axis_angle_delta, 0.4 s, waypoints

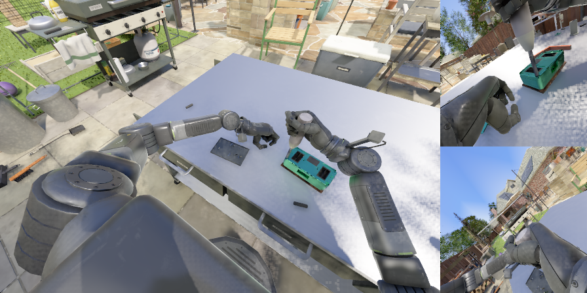R 461 112 248, -50 86 1, 85 49 20, 0, tips 37 64 102, 20 35 73, 5 33 73, -9 28 70, -21 27 69. L 532 138 35, 8 -41 -91, -73 60 -33, 1, tips 18 -35 106, 18 -59 108, 6 -43 74, -10 -40 66, -21 -39 59. Base. Head 36 50. Camera 86 46 589, 48 38 -79, 58 -81 -4

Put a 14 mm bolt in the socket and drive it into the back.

right position: -0.2 0.0 -0.1; rotation: -0.49 -0.87 0.05 0.7; thumb: -0.2 1.0 -0.6; index: 0.0 0.9 -2.1; middle: 0.0 0.8 -2.1; ring: -0.2 1.1 -2.1; little: -0.1 1.3 -2.3
left position: 0.0 0.0 0.0; gripper: 0.1; thumb: 0.0 0.0 0.0; index: 0.0 0.0 0.0; middle: 0.0 0.0 0.0; ring: 0.0 0.0 0.0; little: 0.0 0.0 -0.1
base: 0.0 0.0 0.0
